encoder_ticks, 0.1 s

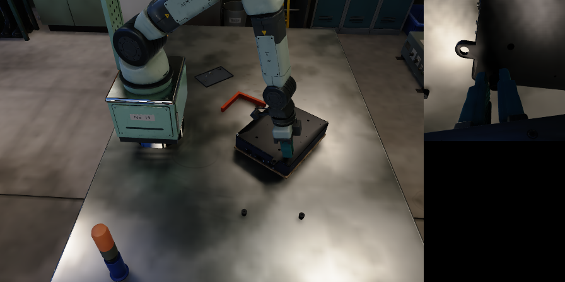R joints 18 46 1 119 8 1 -10, 448 -167 91, 25 -6 -97, 26 96 0, 14. Camera 266 -872 831, -5 70 -71, 100 7 -1
2254,2567,2059,3399,2140,2056,1929,14

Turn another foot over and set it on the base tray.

2255,2572,2060,3397,2140,2052,1929,12
